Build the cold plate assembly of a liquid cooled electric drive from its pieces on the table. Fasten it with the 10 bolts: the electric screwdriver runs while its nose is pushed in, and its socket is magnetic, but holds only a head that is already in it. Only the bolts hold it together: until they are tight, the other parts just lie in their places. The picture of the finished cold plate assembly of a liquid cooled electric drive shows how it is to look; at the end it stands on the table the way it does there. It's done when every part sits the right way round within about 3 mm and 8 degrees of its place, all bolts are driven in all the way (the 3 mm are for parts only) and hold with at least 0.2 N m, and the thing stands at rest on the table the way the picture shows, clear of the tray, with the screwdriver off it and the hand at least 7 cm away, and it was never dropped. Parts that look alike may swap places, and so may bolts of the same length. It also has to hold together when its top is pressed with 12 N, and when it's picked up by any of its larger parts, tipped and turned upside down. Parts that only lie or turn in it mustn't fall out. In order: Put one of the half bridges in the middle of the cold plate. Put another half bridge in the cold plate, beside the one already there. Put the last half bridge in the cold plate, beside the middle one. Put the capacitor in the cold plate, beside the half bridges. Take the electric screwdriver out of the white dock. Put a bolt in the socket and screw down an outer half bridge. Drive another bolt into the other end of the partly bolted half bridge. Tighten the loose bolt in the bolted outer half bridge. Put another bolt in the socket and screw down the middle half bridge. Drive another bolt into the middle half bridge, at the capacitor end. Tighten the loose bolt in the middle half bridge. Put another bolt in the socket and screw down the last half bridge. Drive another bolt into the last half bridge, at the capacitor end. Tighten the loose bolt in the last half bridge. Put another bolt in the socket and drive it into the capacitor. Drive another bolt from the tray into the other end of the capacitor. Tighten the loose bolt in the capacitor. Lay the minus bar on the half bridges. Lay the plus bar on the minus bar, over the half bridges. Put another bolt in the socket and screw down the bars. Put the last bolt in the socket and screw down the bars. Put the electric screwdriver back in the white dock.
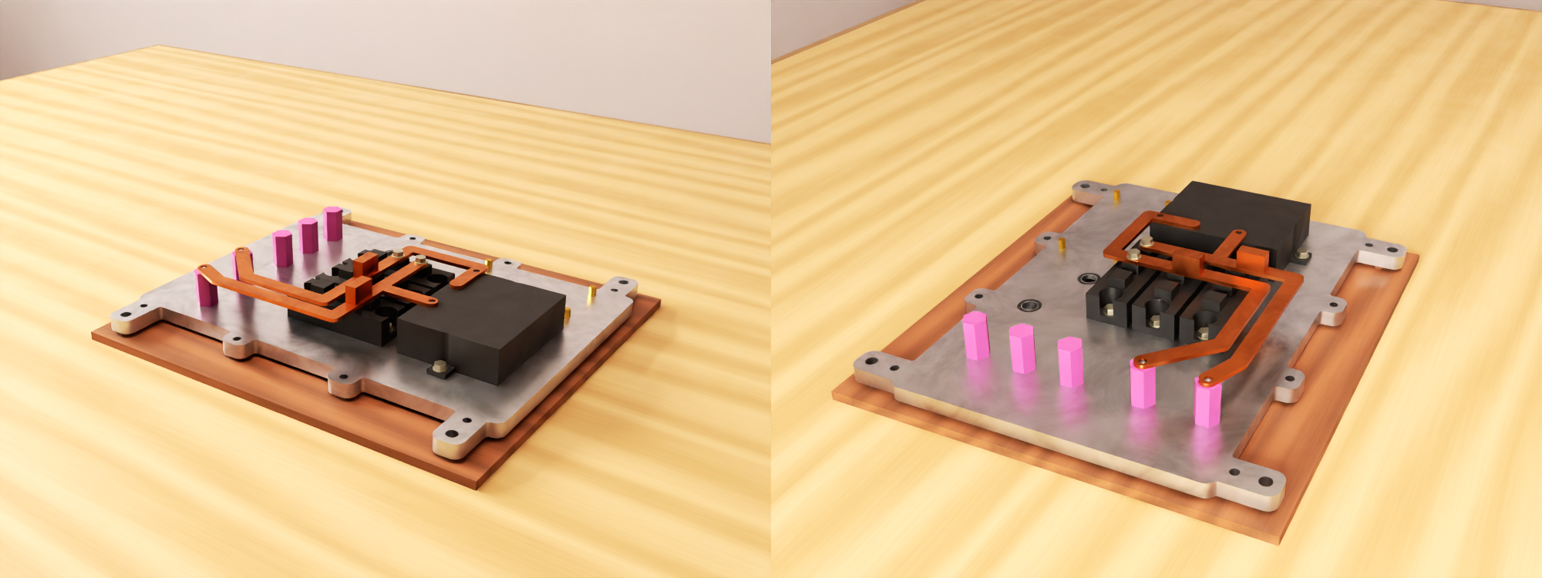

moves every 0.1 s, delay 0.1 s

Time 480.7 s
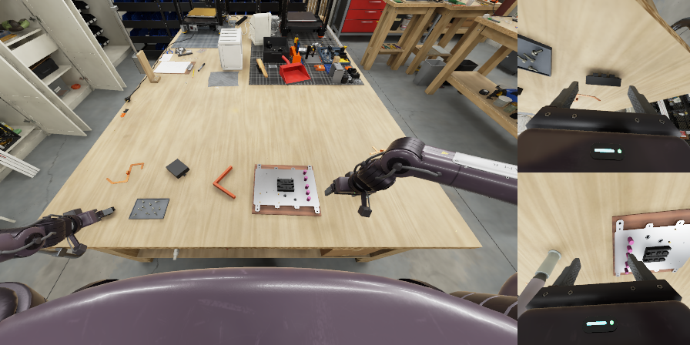C555 R577645327500597526400499504089e627550262 L337669315474580554410500457093e369553234 E500555

Re500503500
Le500497505
Re500504501
Le500499502
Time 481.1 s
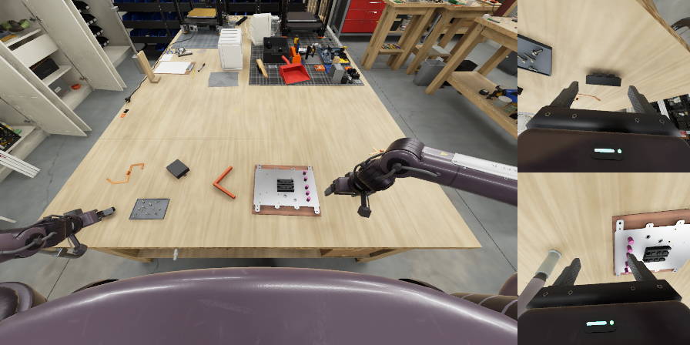C555 R577645326500597526400499504089e627550262 L337670315474580554410500457093e369553235 E500555

Re500502501
Le500498505
Re500503501
Le500498504
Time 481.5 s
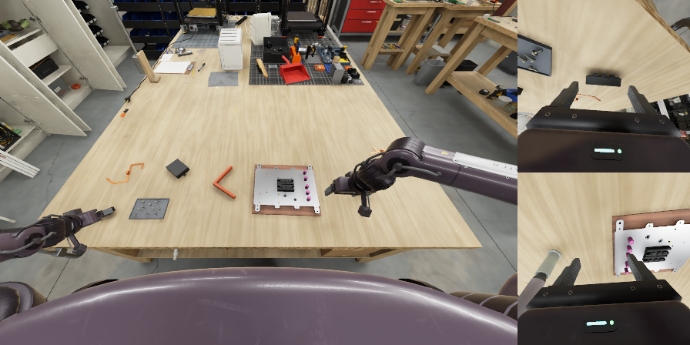C555 R577645327500597526400499504089e627550262 L337670315474580554410500457093e369553235 E500555

Re500503501
Le500498504
Re500503500
Le500498504
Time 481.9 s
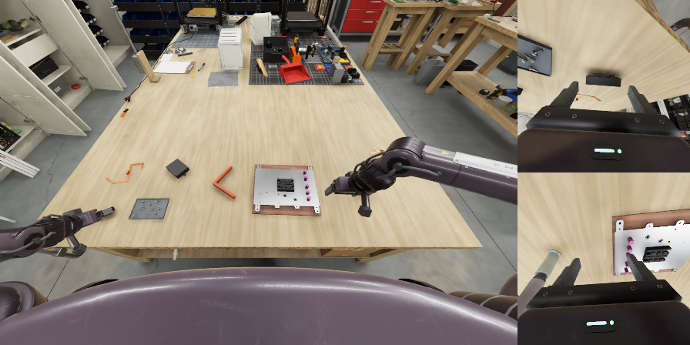C555 R577645327500597526400499504089e627551262 L337670315474580554410500457093e369553235 E500555

Re500504501
Le500499503
Re500502501
L500498500
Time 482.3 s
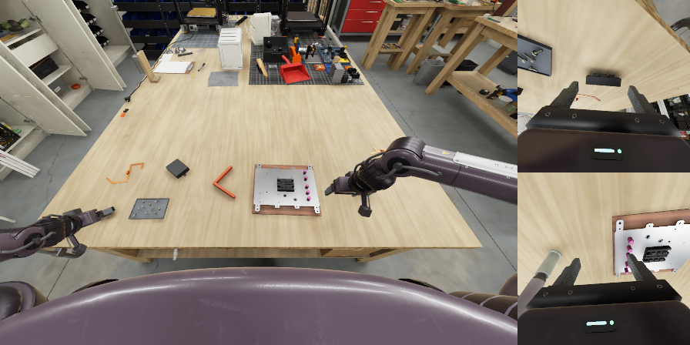C555 R577645327500597526400499504089e627550262 L337669315474580554410500457093e369552235 E500555

L500501500
L499502503
L498508506
L497511509
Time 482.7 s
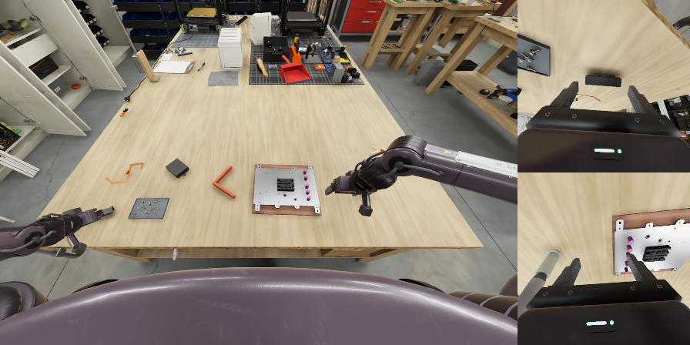C555 R577644326500597526400499504089e627550262 L336671317474580554410500457093e369554237 E500555

L495514510
L495513510
L497510507
L499507504
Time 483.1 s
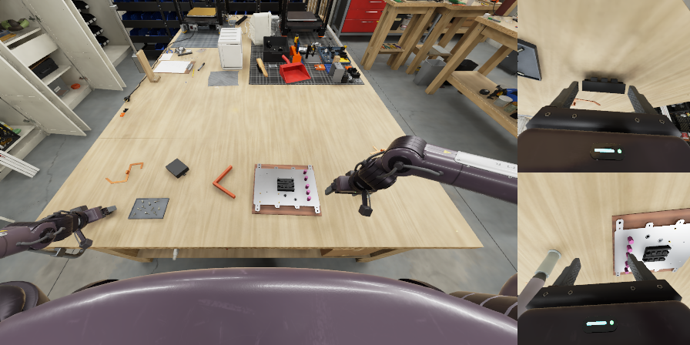C555 R577644326500597526400499504089e628550261 L334677321474580554410500457093e370558244 E500555

L500503502
hold
L500499499
L500499499500500500460
L501499499500500500460
